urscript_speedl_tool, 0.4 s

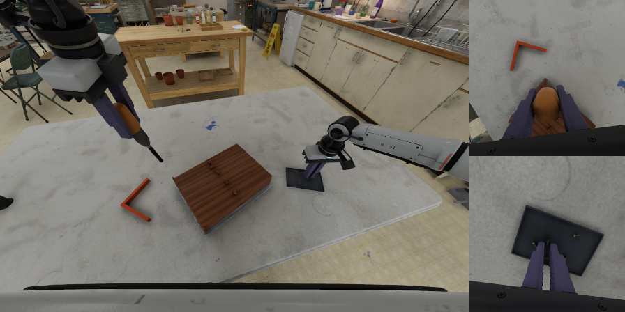R 313 553 363, 0 100 5, -100 0 -4, 10. L -252 240 296, -12 99 13, 3 -12 99, 37. Base. Head 0 50. Camera 578, 0 77 64, 100 0 0

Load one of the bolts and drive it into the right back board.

speedl(in_tool([0.003, 0.000, 0.021, 0.00, 0.00, 0.00]), a=5) # right
rq_move(235) # right
speedl(in_tool([0.000, 0.000, 0.000, 0.00, 0.00, 0.00]), a=5) # left
rq_move(202) # left
set_base([0.000, 0.000, 0.000])
set_head([0.00, 0.00])
